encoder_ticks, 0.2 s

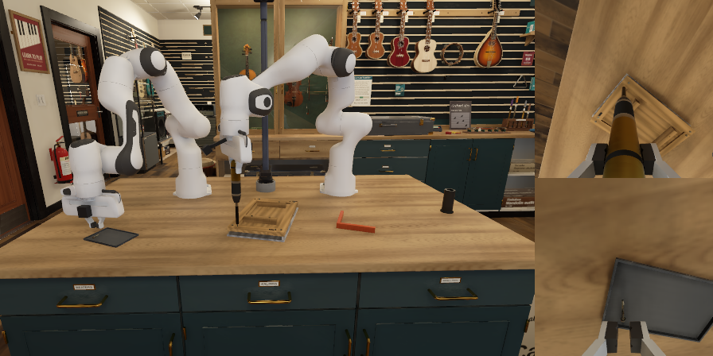R joints -40 26 12 135 -14 21 -187, 512 -584 45, 0 0 -100, 17 99 0, 11. L joints 27 24 20 101 -9 56 -15, 520 -103 239, 0 -1 -100, -91 -41 0, 31. Camera 1476 -18 463, -97 2 -26, 2 100 -1
1592,2341,2181,3581,1884,2281,-74,11,2358,2324,2277,3199,1940,2681,1878,31

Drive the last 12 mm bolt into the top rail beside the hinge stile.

1592,2341,2181,3581,1885,2281,-74,11,2359,2324,2276,3199,1939,2681,1878,0
